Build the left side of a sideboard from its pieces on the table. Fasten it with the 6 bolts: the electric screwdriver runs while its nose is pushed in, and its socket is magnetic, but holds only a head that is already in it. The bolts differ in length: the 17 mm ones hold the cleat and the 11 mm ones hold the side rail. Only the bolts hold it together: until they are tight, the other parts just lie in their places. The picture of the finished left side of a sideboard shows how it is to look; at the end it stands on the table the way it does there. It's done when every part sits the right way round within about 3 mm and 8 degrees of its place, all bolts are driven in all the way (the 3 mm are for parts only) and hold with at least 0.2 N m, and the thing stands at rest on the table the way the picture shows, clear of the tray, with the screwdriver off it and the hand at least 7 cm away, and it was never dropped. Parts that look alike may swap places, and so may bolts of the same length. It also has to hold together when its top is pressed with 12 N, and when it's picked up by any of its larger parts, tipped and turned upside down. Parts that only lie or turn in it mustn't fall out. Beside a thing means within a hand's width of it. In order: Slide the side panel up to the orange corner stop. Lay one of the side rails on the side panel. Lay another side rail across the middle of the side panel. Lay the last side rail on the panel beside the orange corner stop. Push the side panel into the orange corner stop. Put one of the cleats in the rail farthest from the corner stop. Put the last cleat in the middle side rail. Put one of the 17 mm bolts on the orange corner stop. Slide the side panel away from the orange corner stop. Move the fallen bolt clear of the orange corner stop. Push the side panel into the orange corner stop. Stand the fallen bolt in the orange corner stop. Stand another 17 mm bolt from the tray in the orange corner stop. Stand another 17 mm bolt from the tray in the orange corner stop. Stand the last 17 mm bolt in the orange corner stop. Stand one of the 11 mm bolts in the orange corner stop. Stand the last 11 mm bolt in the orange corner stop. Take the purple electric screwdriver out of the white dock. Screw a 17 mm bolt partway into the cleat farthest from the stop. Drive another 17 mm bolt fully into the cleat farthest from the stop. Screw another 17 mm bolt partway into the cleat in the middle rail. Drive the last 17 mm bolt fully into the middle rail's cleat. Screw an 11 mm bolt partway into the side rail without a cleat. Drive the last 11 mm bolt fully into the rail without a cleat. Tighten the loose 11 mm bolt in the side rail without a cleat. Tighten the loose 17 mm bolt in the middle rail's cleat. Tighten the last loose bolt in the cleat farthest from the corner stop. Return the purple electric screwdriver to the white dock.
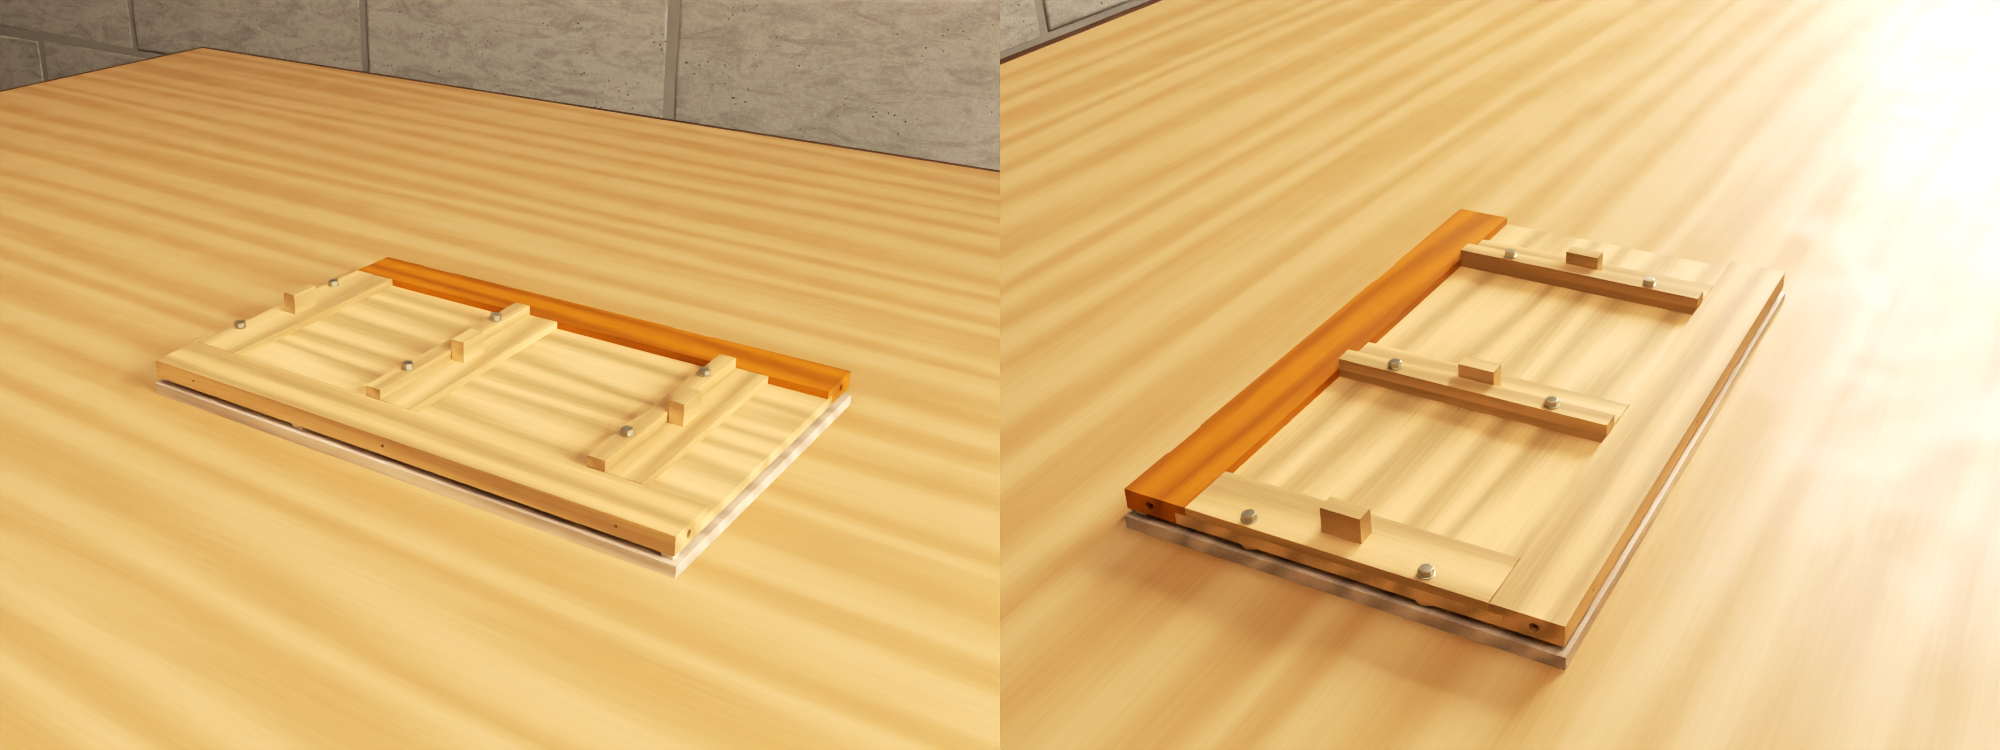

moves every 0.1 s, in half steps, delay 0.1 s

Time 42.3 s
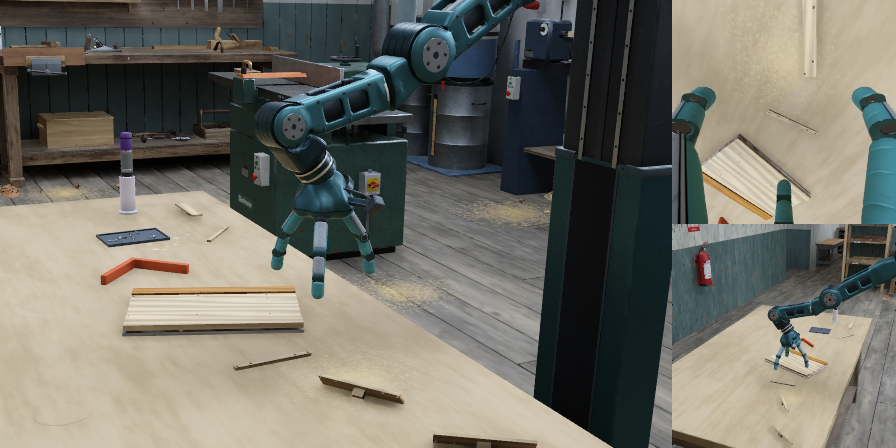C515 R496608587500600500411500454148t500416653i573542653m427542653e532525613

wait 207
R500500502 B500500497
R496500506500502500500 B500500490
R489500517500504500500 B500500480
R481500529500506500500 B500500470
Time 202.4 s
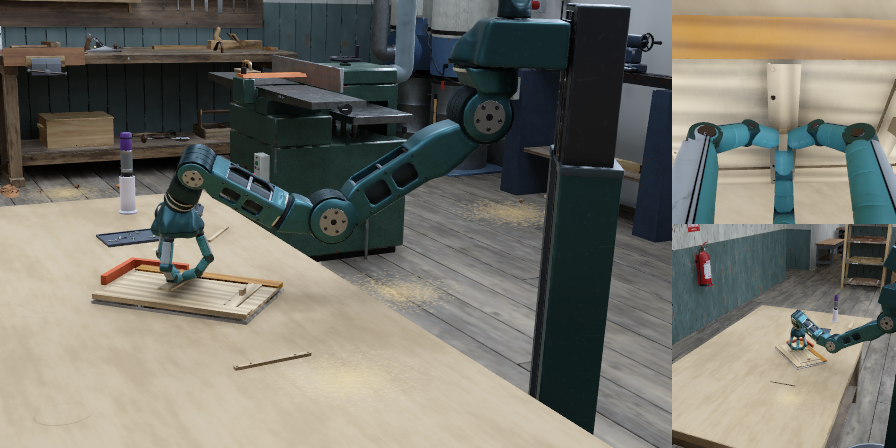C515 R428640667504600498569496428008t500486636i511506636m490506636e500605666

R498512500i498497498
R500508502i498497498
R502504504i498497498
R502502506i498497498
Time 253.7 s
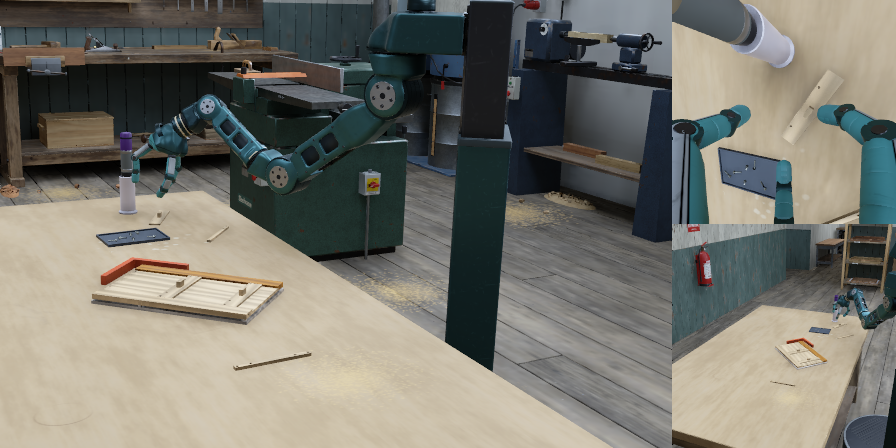C515 R389625809466594500594534502079t500452653i541524652m459524652e475610781

R472472419500482498500
R471472407500480498500
R473472401500478498500
R477474399500478498500
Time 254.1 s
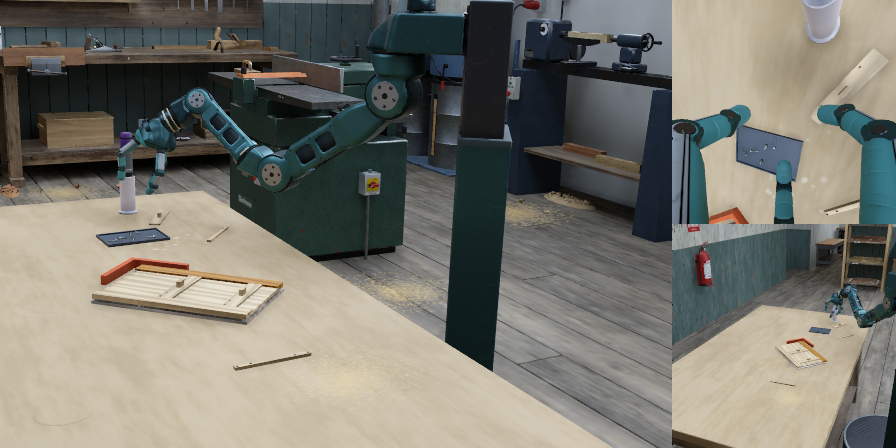C515 R384620793467594496593534513079t500452653i541524652m459524652e470607776

R479476399498478498500
R481476399498478500500
R485476399500478500500
R491478398500478498500
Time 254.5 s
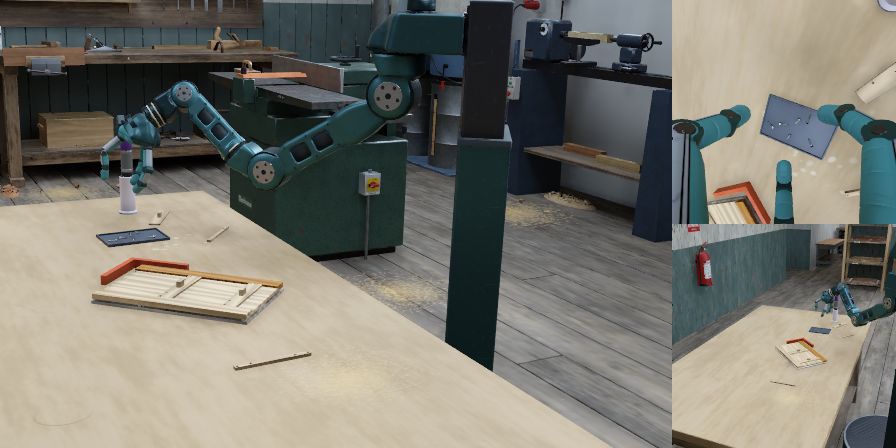C515 R379614772469594490590533528079t500452653i541524652m459524652e465604767

R495478398500478498500
R499478398500478498500
R503478398500478498500
R507480398500478500500
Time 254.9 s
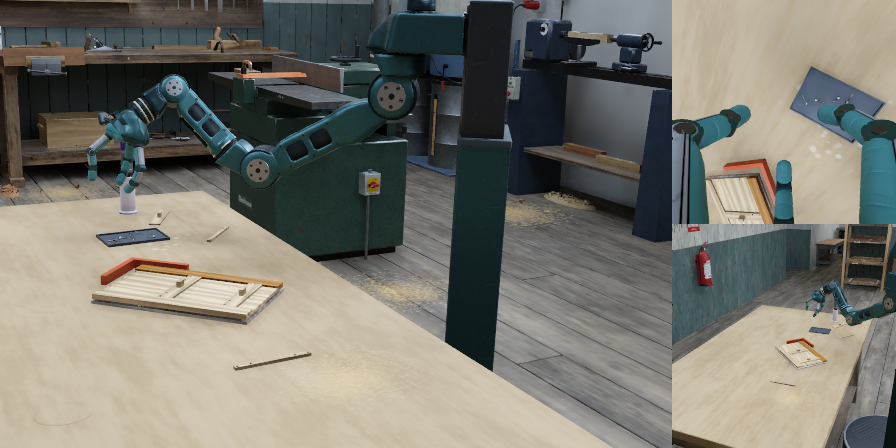C515 R378610750472595486585531542079t500452653i541524652m459524652e461601758

R511480397500478500500
R513482399500478498500
R515482399500478498500
R519482401500478498500
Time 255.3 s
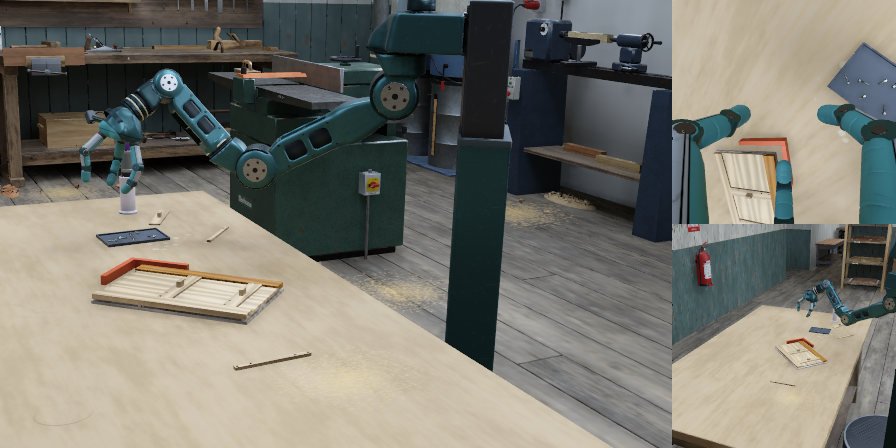C515 R380606729475595482578531555079t500452653i541524652m459524652e458599748

R525480401500476500500
R529480400500476500500
R531480402502478498500
R535480404502478498500
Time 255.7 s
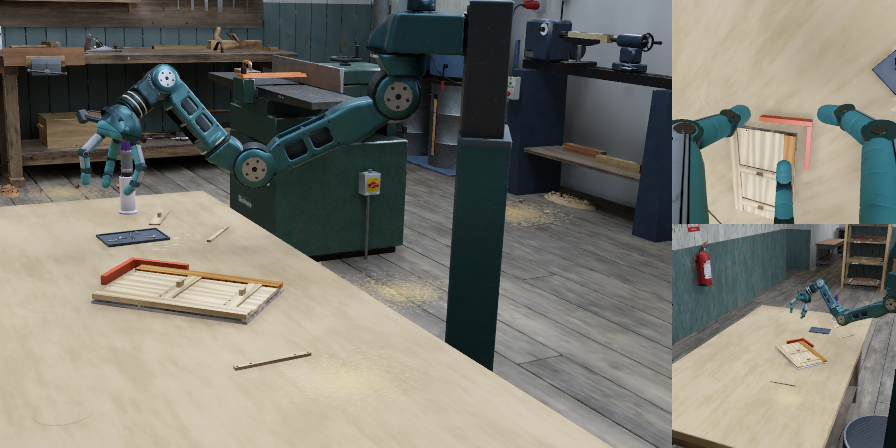C515 R385602708479595479567530567079t500452653i541524652m459524652e458596738

R537482406500478498500
R541484406500478500500
R546482408502478500500
R549480407502476500500
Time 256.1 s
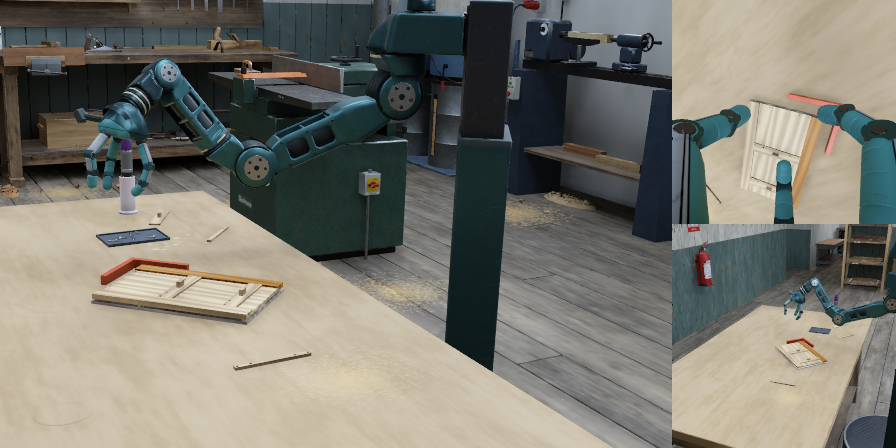C515 R393598687483596477556528578079t500452653i541524652m459524652e459593727

R554482409500476498500
R556484411500476498500
R558484415502478500500
R562484417502478500500
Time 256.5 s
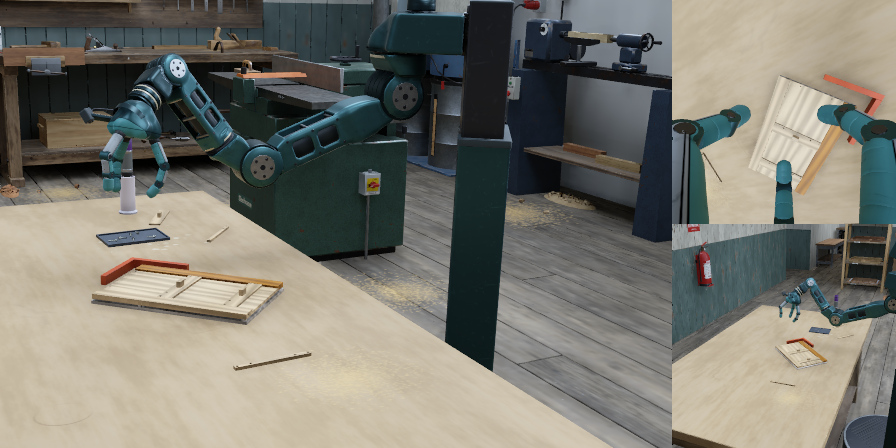C515 R405594668488596476542527587079t500452653i541524652m459524652e461591716

R566486419502476498500
R568486423502476498500
R571486428502476500500
R573484430500476500500
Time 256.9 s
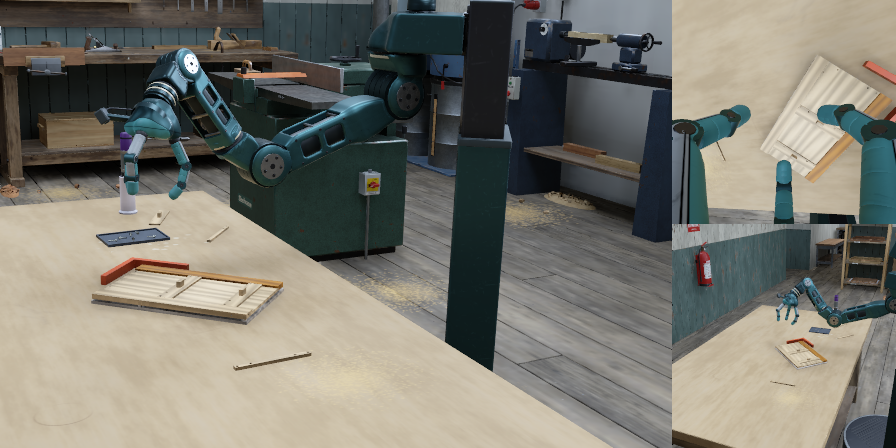C515 R418591651492597476527525593079t500452653i541524652m459524652e465588705

R577484432500478500500
R581486432502478500500
R585486436502476500500
R585486440502476500500
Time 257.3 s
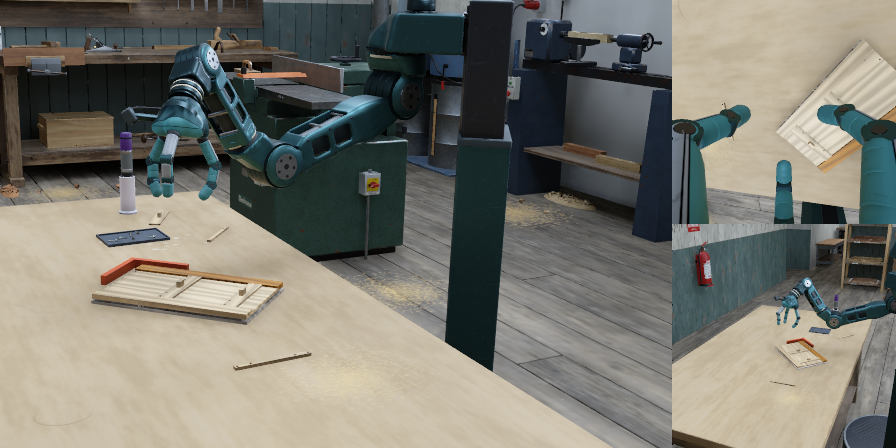C515 R435588637496597476511524596079t500452653i541524652m459524652e472586695

R587486444502476500500
R589486446502476500500
R592486449502476500500
R594488453502476500500
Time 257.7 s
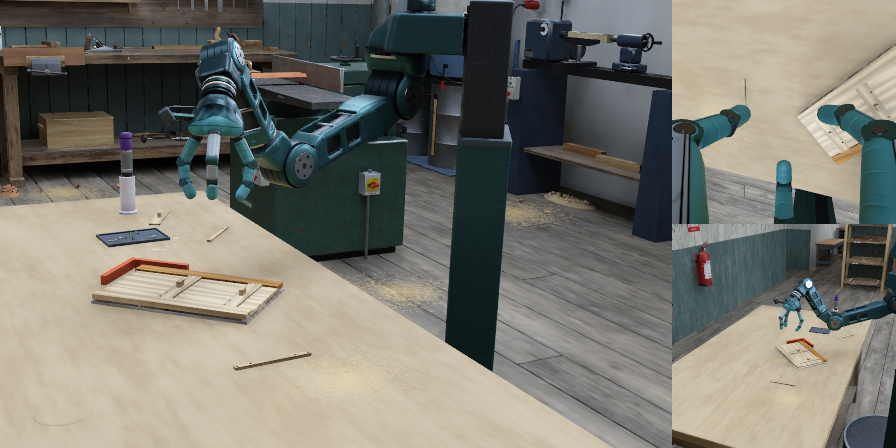C515 R453585625500597477494523597079t500452653i541524652m459524652e480584686

R594488457502476500500
R596488461502476500500
R598488467502474502500
R601488471502474502500
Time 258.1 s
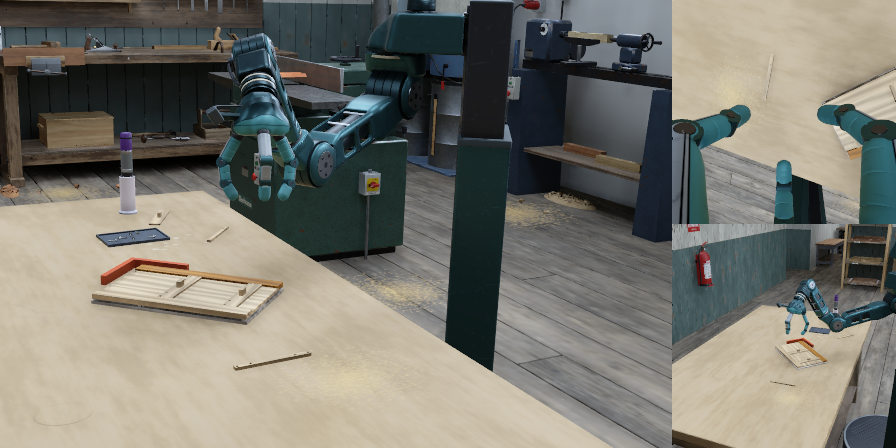C515 R473583616503598479477521595079t500452653i541524652m459524652e489582678

R603488473502476502500
R603490477502476500500
R603492481500476500500
R601492487502476502500
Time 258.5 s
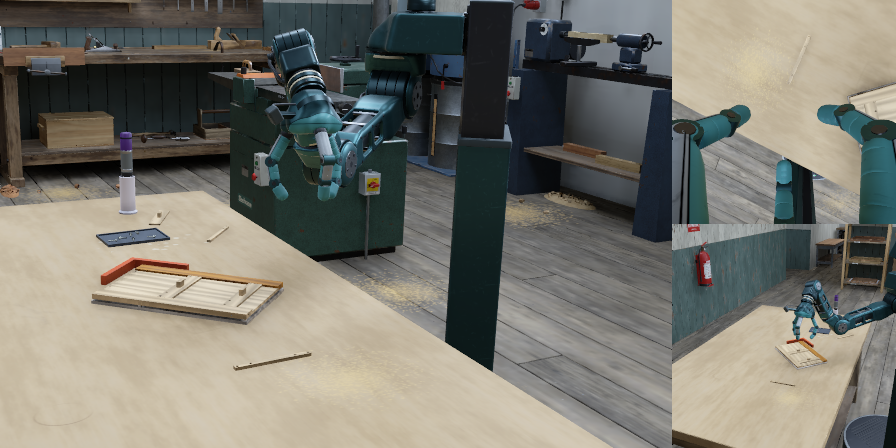C515 R495581610505598482460519590079t500452653i541524652m459524652e500580672

R604494489502474502500
R604494491502474502500
R604494497502474502500
R602494503502476502500
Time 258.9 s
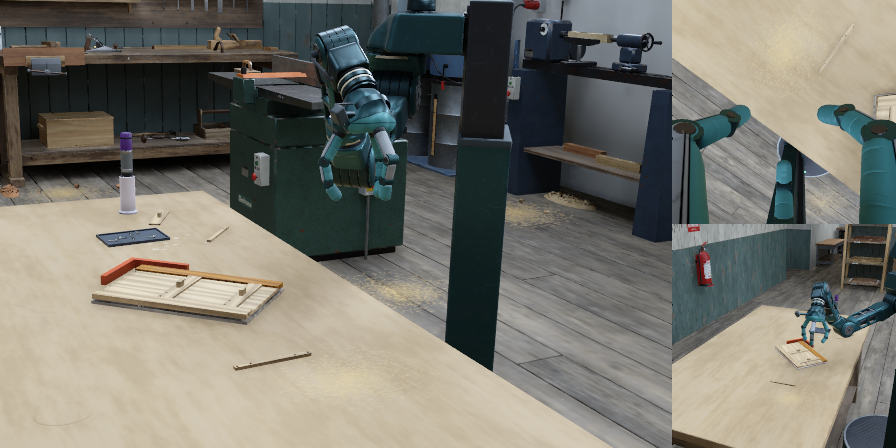C515 R516579607506598484444517581079t500452653i541524652m459524652e512579667

R602496507500476502500
R601500509500476502500
R591502512502478500500
R575504510502480500500
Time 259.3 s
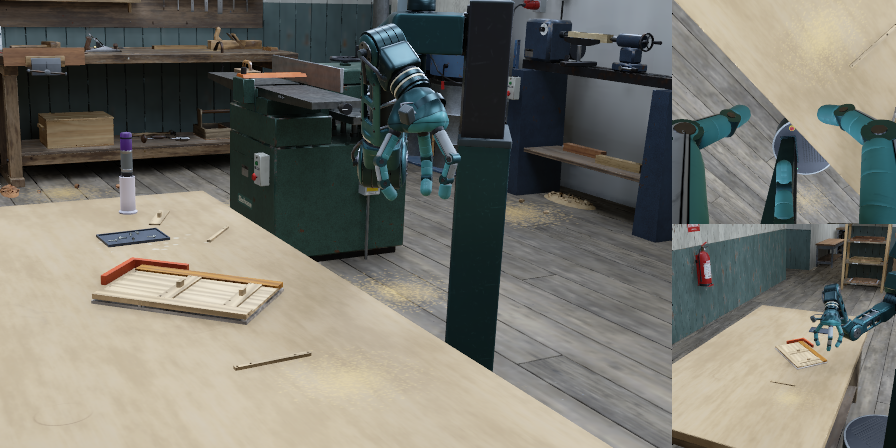C515 R538579609507599486430515570079t500452653i541524652m459524652e525579665

R553504509502486500500
R530504507500492500500
R514502503
hold
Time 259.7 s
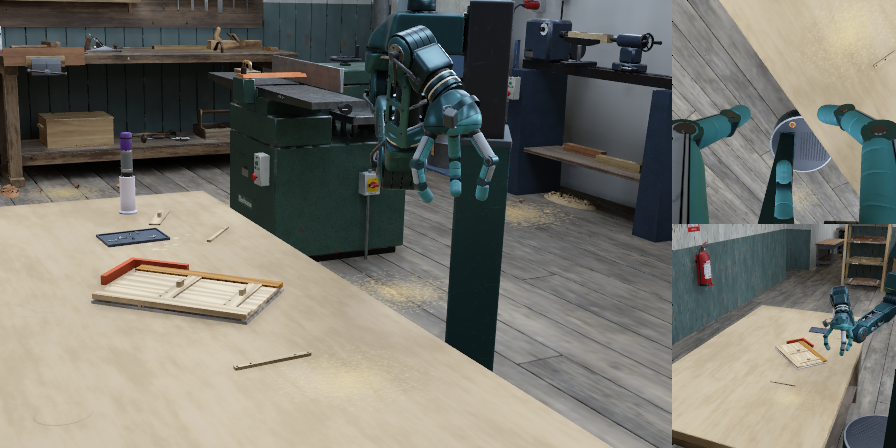C515 R550579611508599487423514562079t500452653i541524652m459524652e532580665

hold
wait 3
R496500500 B500500496
R488500501500502500500 B500500488
R476500501500504500500 B500500477
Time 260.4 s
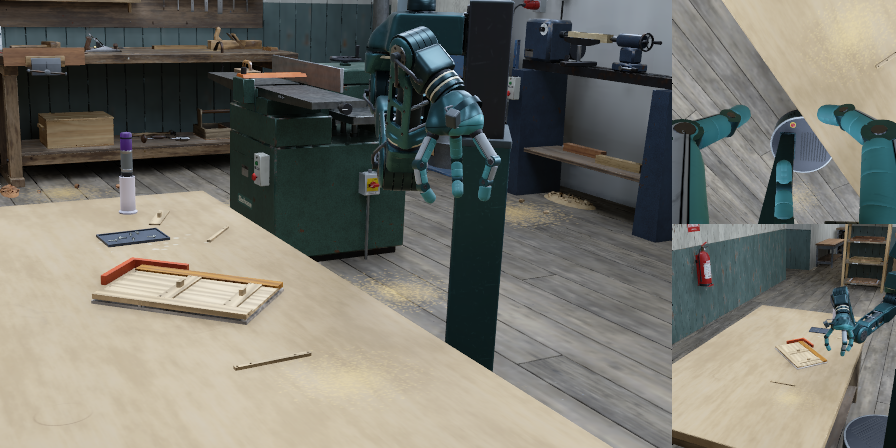C515 R550580611508599487423514562079t500452653i541524652m459524652e532580665

R464500504500508500500 B500500467
R458500504500508500500 B500500458
R460500506500508500500 B500500450
R462498508500508500500 B500500443
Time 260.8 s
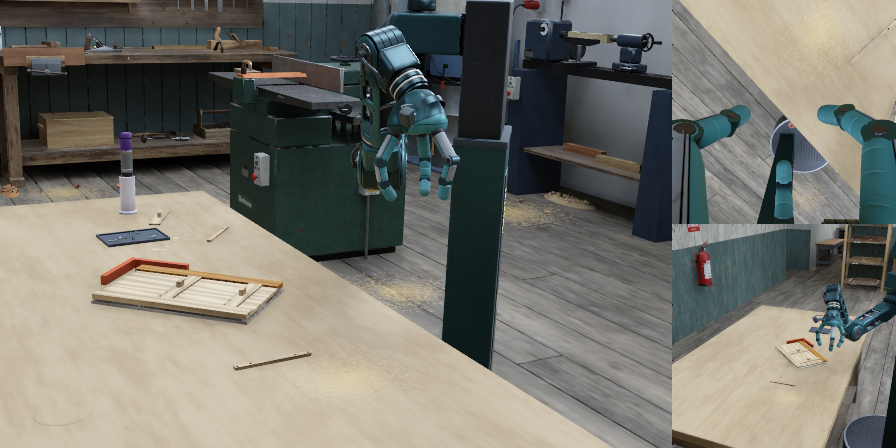C515 R532580612506599486432514572079t500452653i541524652m459524652e521581668

R466498510500508500500 B500500436
R468500510500508500500 B500500429
R473500511500506500500 B500500424
R475500511500506500500 B500500420
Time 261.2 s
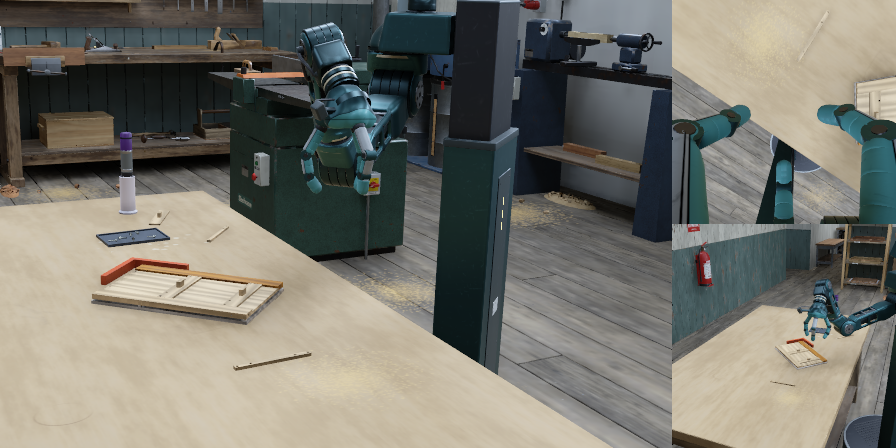C515 R502580621503599485450514586079t500452653i541524652m459524652e504581676

R483500511500504500500 B500500419
R488500509500504500500 B500500417
R490500506 B500500415
R494500504 B500500416
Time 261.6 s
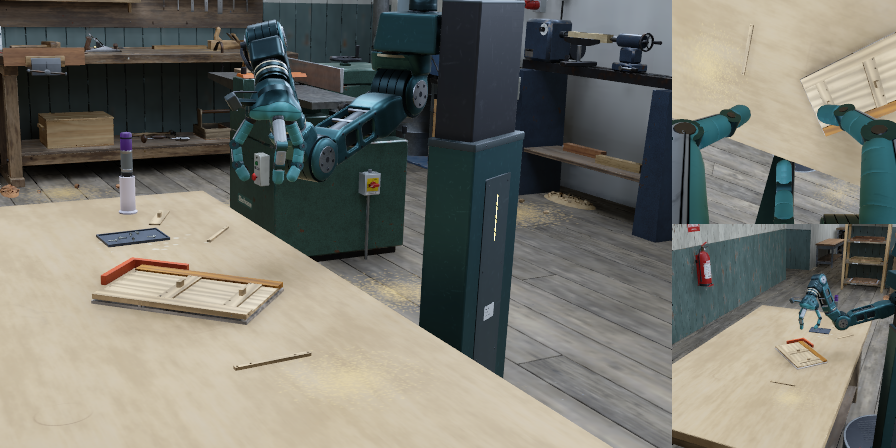C515 R470580639499599485475515596079t500452653i541524652m459524652e487582692

B500500418
R504498498 B500500421
R508498494 B500500426
R511500487502498500500 B500500431
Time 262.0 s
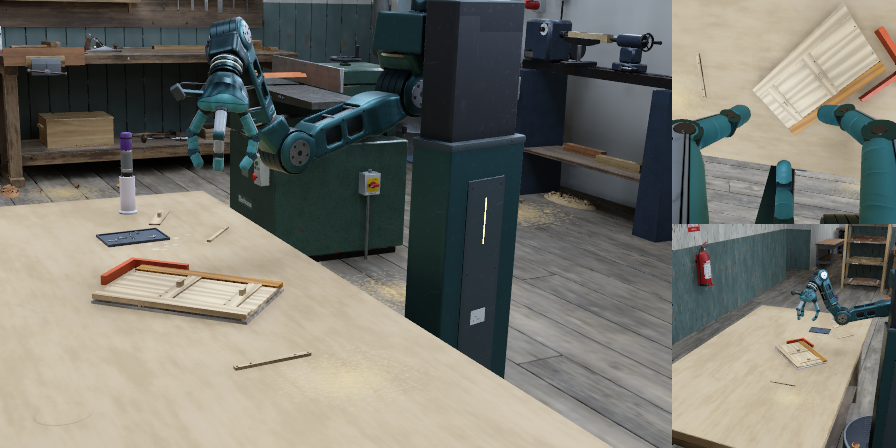C515 R447580663496599485499515599079t500452653i541524652m459524652e476582709

R513500483502496500500 B500500437
R513500479500494500500 B500500444
R515500475500492502500 B500500453
R517500471500492502500 B500500461
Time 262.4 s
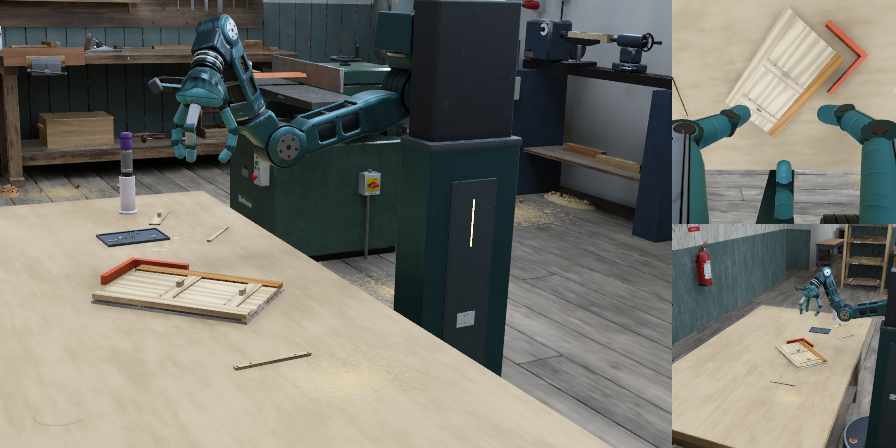C515 R436580680494599487515514598079t500452653i541524652m459524652e472581722

R516498467500492500500 B500500470
R518498465500492500500 B500500480
R518500463500492500500 B500500490
R520500463500492500500
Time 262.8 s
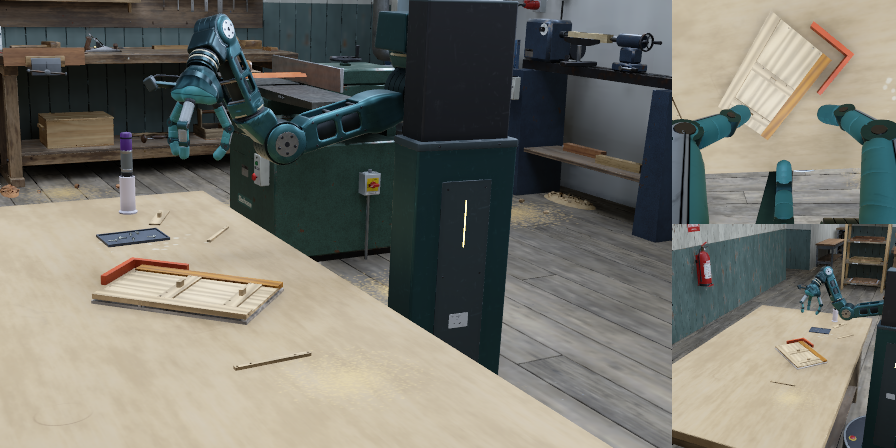C515 R433580685493599487519514597079t500452653i541524652m459524652e472580725

R516500467500492500500
R513500477
R507500488498498500500
hold
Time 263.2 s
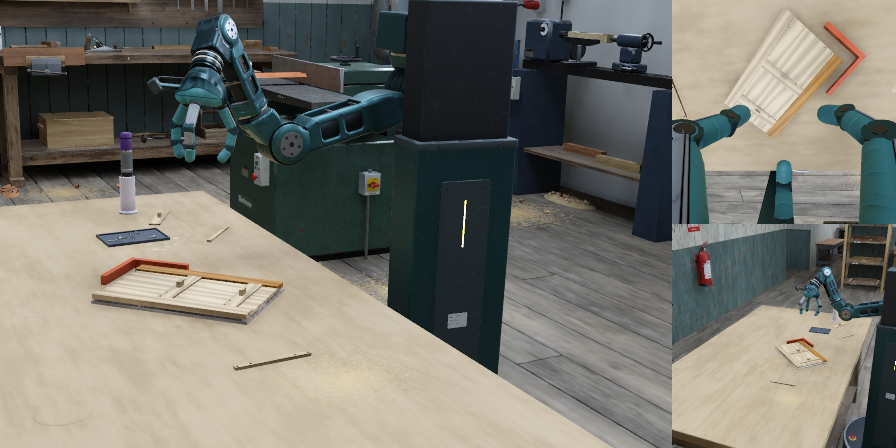C515 R436580679493599487514514598079t500452653i541524652m459524652e474580722

hold
R500500502
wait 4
B502500500
B507500500
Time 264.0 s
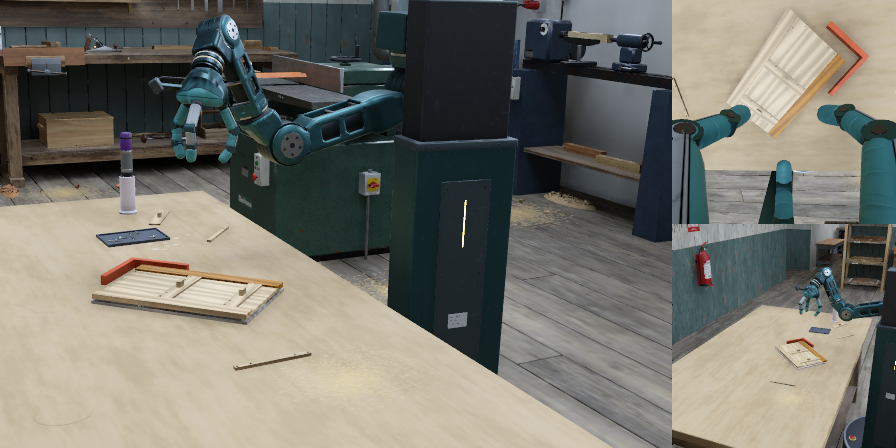C515 R437580678493599486514514598079t500452653i541524652m459524652e474580722

B514500500
B522500500
B529500499
B537500499
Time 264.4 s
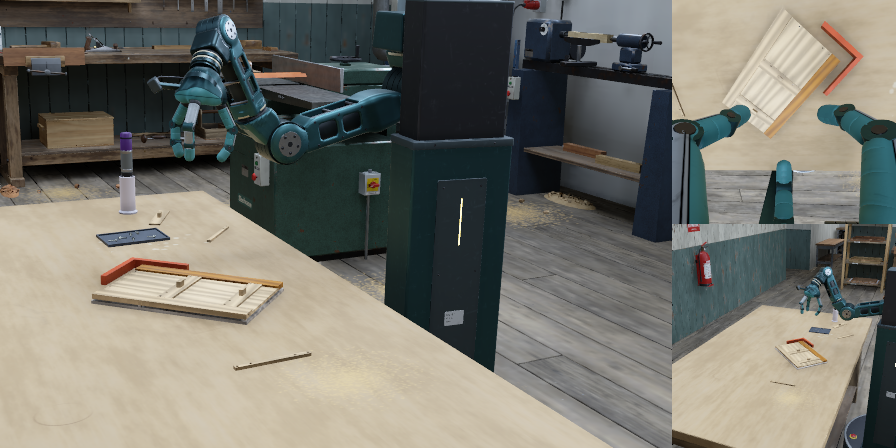C515 R435580683493599487514514598079t500452653i541524652m459524652e472580726

B543500499
B550500500
B555500500
B560500500
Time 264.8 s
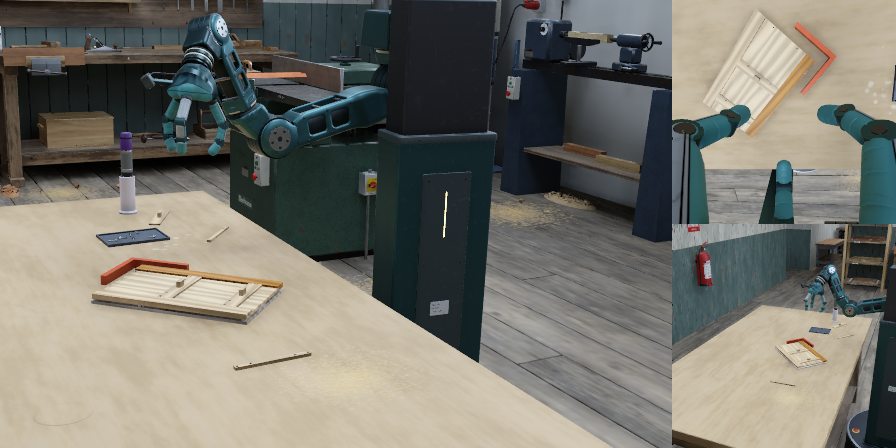C515 R428580699493599487514514598079t500452653i541524652m459524652e466580743

B564500499
B568500499
B571500499
B573500499
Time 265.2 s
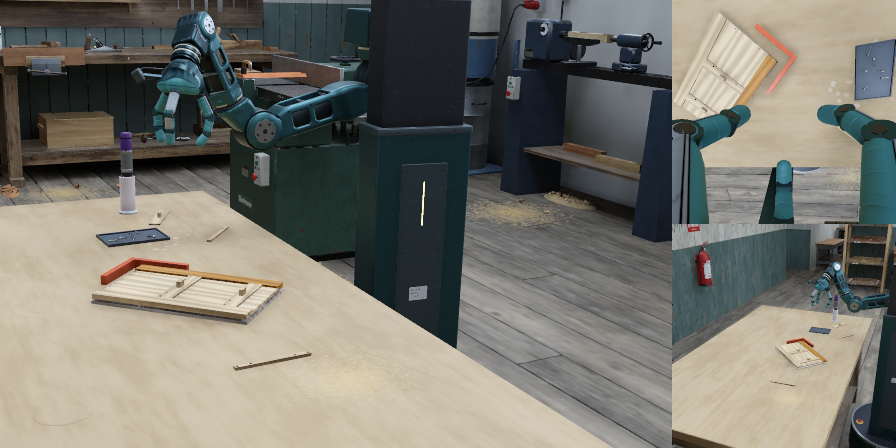C515 R418580724493599487514514598079t500452653i541524652m459524652e456580768

B575500499
B575500499
B574500499
B573500500
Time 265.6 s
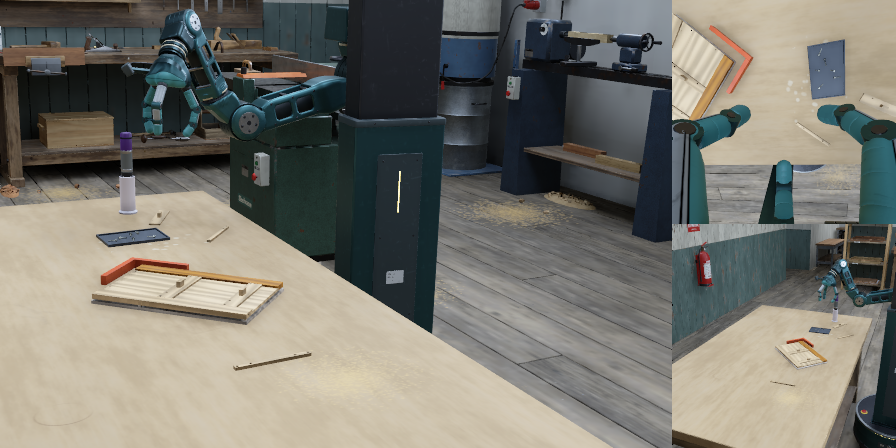C515 R406580754493599486514514598079t500452653i541524652m459524652e444580797

B571500500
B568500499
R500500500 B564500499
B561500499
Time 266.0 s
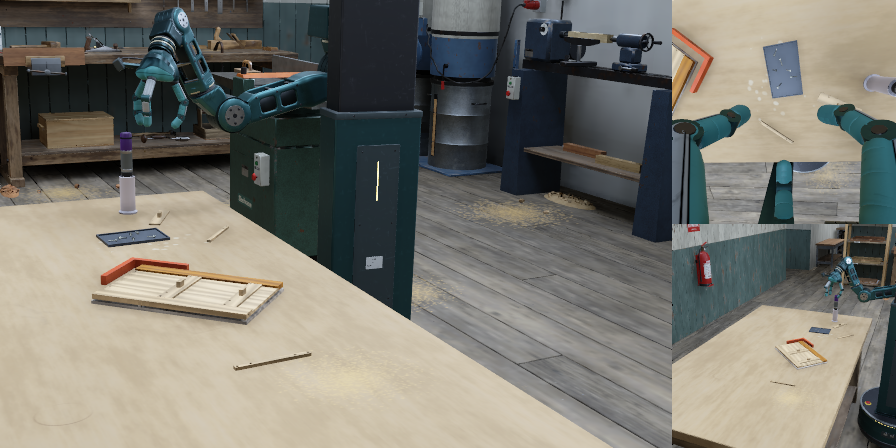C515 R395580782493599486515515598079t500452653i541524652m459524652e433580825

B556500500
B550500500
B543500500
B537500499
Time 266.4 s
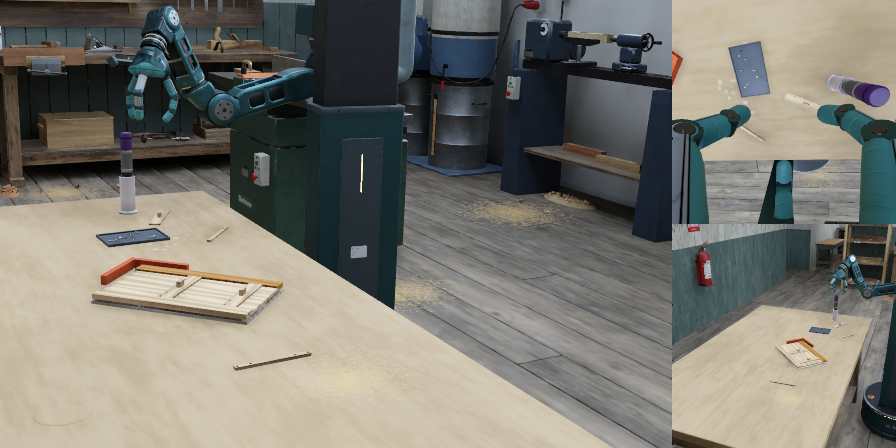C515 R386580804493599486515515598079t500452653i541524652m459524652e424580847

B530500499
B523500500
B515500500
B508500500
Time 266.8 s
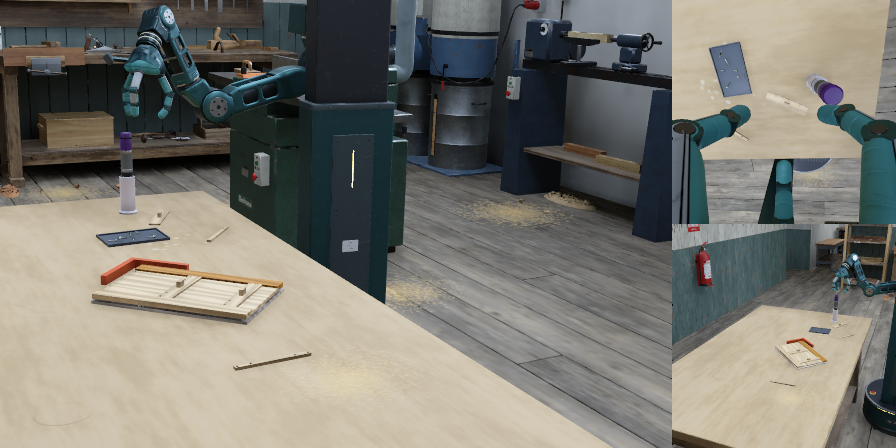C515 R381580817493599486515515598079t500452653i541524652m459524652e420580859

R504500492 B502500507
R511500479500496500500 B500500522
R522500465500492500500 B499500535
R526500461500490500500 B500500537
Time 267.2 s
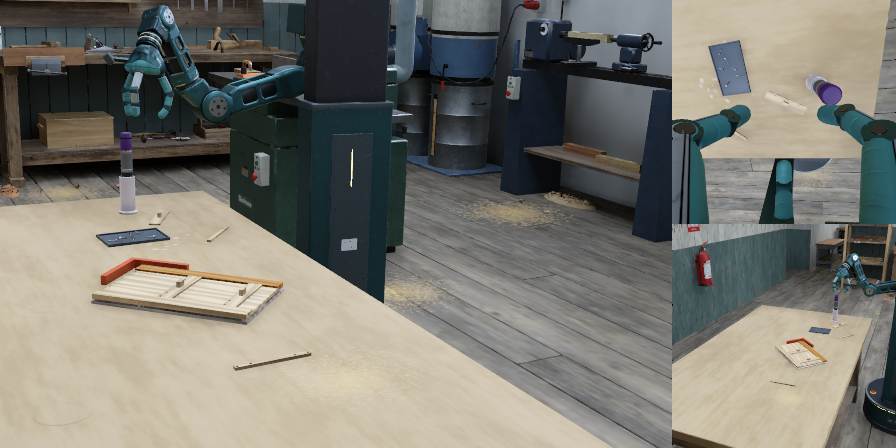C515 R383580814494599486512515598079t500452653i541524652m459524652e420580859

B500500524
R493498510500502500500
R474498535500508500500
R474500537500508500500
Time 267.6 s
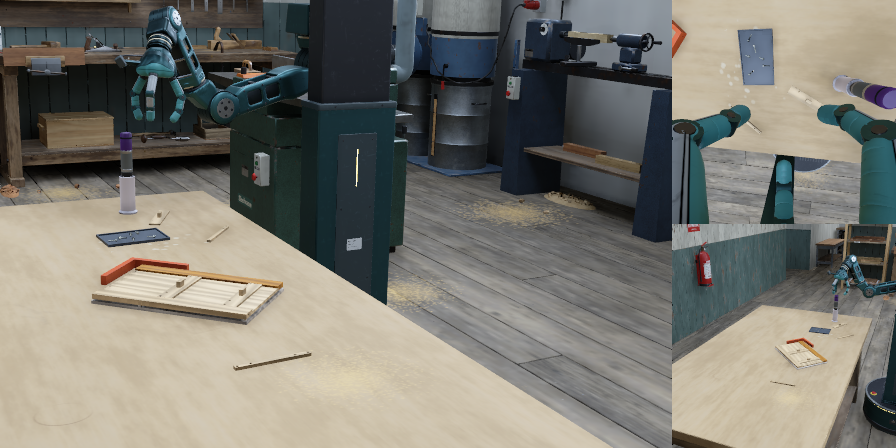C515 R392580802495599486501514599079t500452653i541524652m459524652e423580850

R485502523500506500500
hold
hold
hold
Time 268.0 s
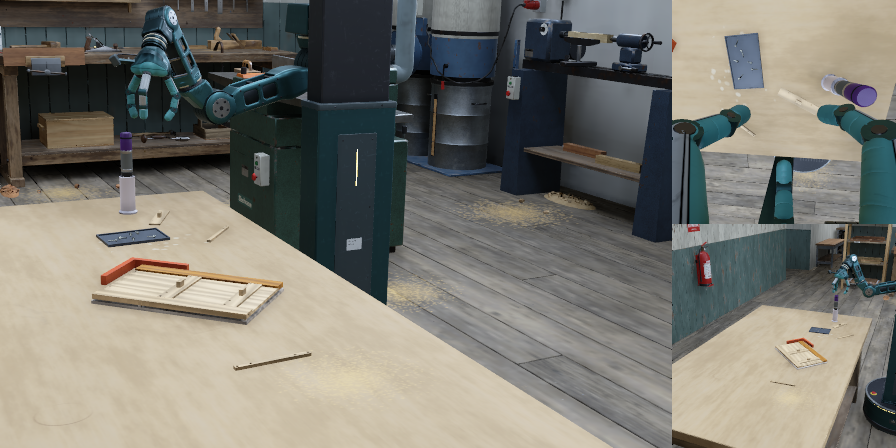C515 R388580807495599486506514599079t500452653i541524652m459524652e421580854

R500498502
hold
hold
hold
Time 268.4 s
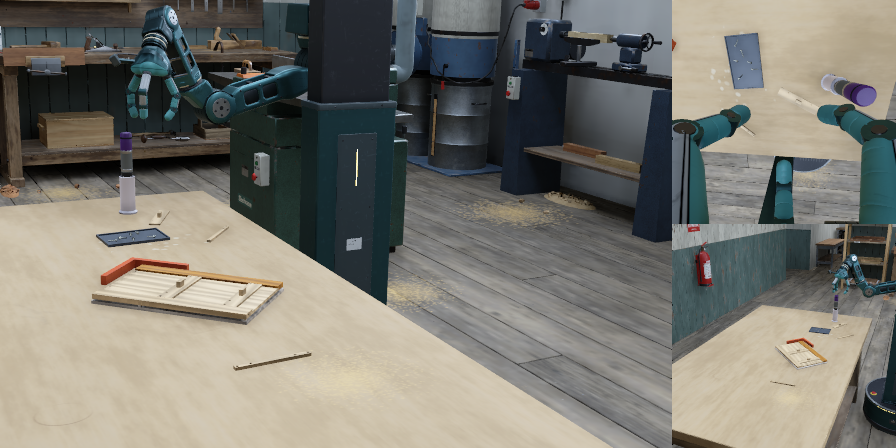C515 R388580807494599486506514599079t500452653i541524652m459524652e421580854

R500496500t500502500i498499500m502499500
R498486498t500505499i494496499m506496499
R498476496t500511498i486492497m514492497
R496470494t500520496i476486493m524486493
R496478494t500519495i477487492m523487492
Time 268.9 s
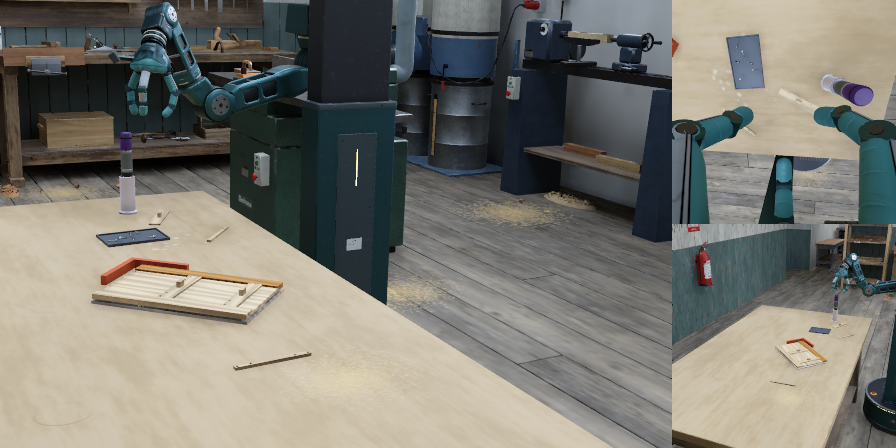C515 R387577807495599486506514599067t500457652i536521652m464521652e421578853

R498506498504498498500t500520492i478487489m522487489
R500540502506498498500t500507495i492495495m508495495
R504574508508498498500t500509490i489494480m511494480
R507594514510498498500t500509484i495497485m505497485
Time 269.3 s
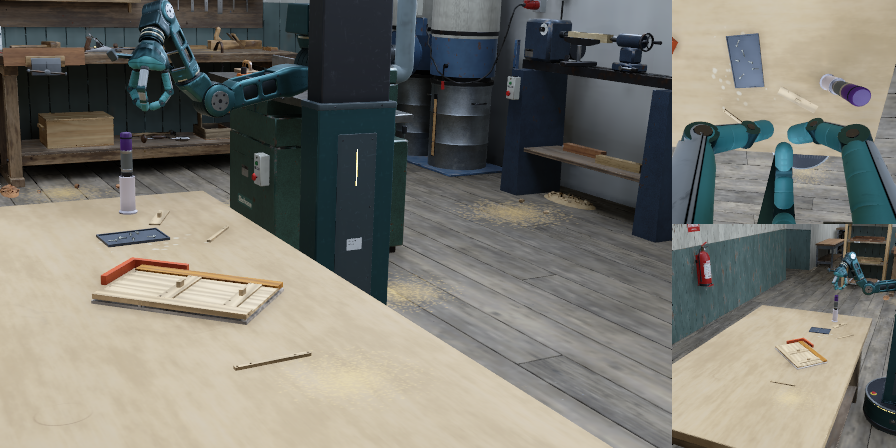C515 R387578807496599488505512599012t500480644i510506641m490506641e421577853

R511602517510496496500t500507487i498499490m502499490
R513604517508496496500t500505492i498499497m502499497
R511604515508498498500t500495506i507504508m493504508
R511604513508498498500t500490507i511506508m489507508
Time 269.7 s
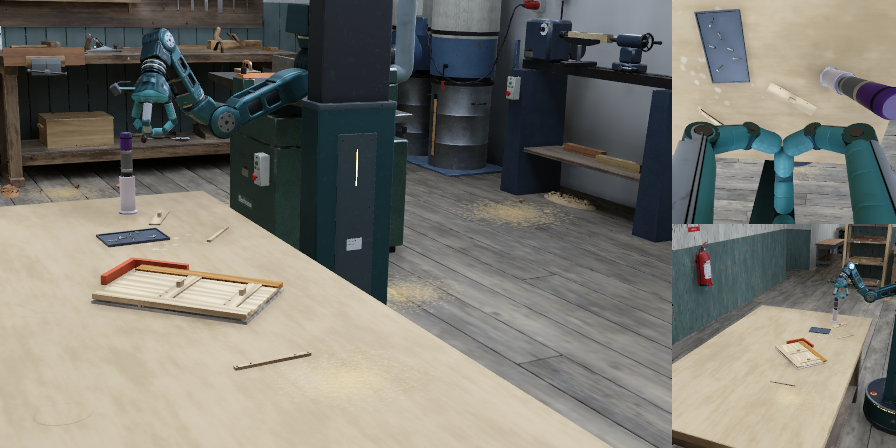C515 R389599810498600494503506600002t500489629i507504629m493504629e425592856

R511604511
R508602510504498500500
R506592506
R506574504
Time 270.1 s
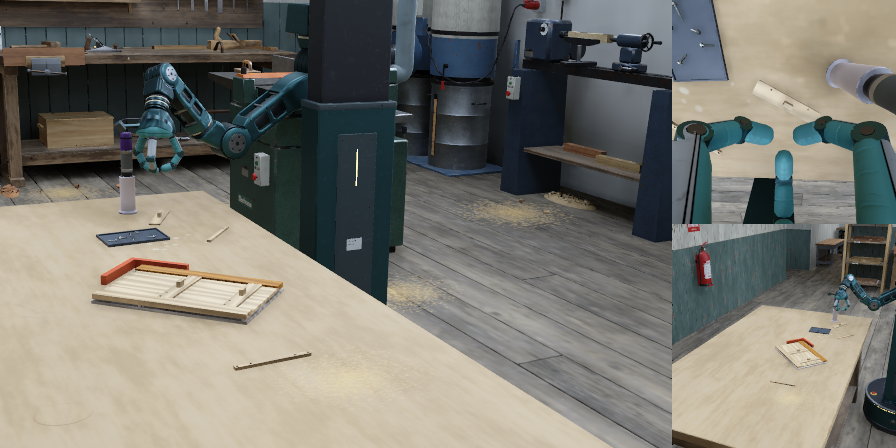C515 R391620813500600499502501600024t500479636i517510637m483510636e432606860

R504552504500500500500
R502530502
R500512502
hold
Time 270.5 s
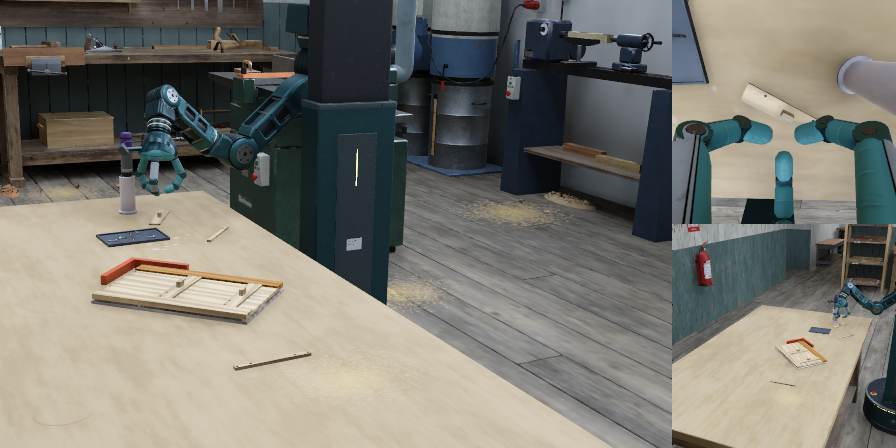C515 R392632813500600499501501600025t500478636i518510637m482511637e436612863

hold
hold
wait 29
R500508500t500501500
R500522500
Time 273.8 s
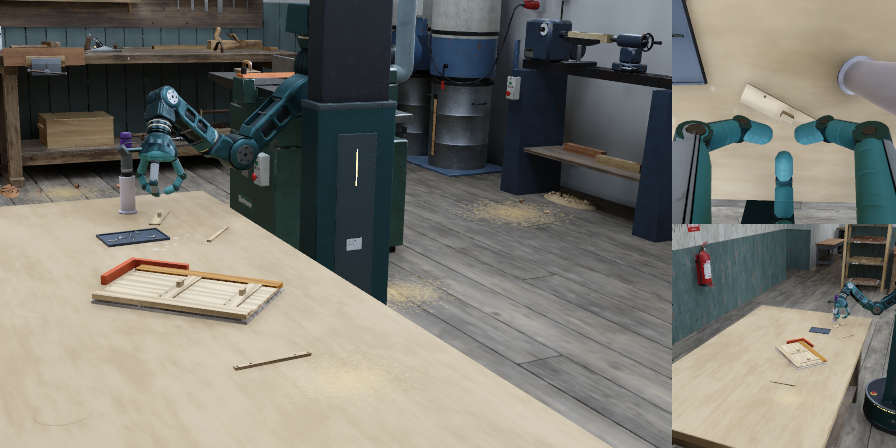C515 R392633813499600499501501600025t500478636i518510637m482511637e436612863

R500542502m501500500
R500556504502498500500
R498558502
R500546502
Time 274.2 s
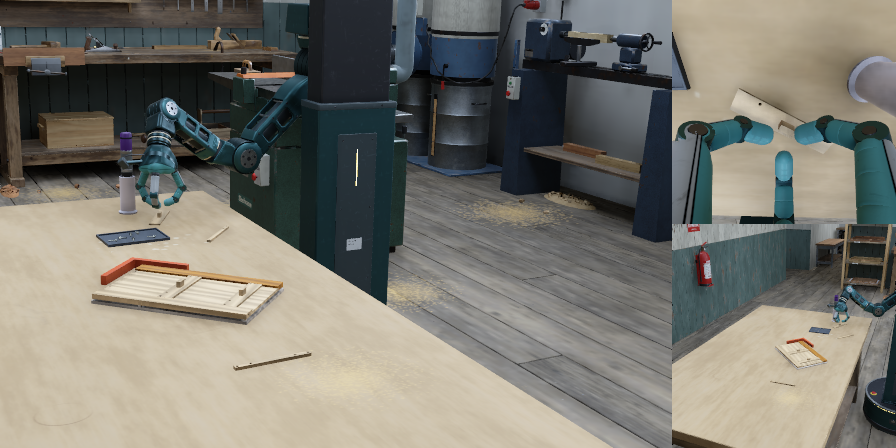C515 R392642814500600500501500600024t500479636i518510637m482510637e438615865

R500528502i499499499m501499499
R500514500t500503499i496498498m504498498
hold
Ri497498498
